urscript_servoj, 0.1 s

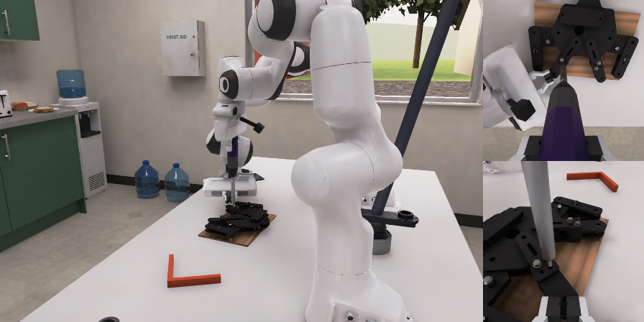R joints 0 38 12 123 69 66 23, 493 -101 51, -32 87 -37, 94 34 0, 5. L joints 34 10 13 117 -3 53 48, 463 -59 262, 1 0 -100, 0 100 0, 34. Camera 18 1080 545, 33 -91 -26, -94 -34 -1
servoj([-0.0004, 0.6623, 0.2143, 2.1424, 1.2095, 1.1575, 0.4028]) # right
rq_move(240) # right
servoj([0.5900, 0.1764, 0.2238, 2.0373, -0.0548, 0.9297, 0.8444]) # left
rq_move(148) # left

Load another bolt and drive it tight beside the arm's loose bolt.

servoj([0.0007, 0.6651, 0.2150, 2.1407, 1.2107, 1.1558, 0.4027]) # right
rq_move(232) # right
servoj([0.5900, 0.1798, 0.2237, 2.0415, -0.0561, 0.9212, 0.8453]) # left
rq_move(179) # left
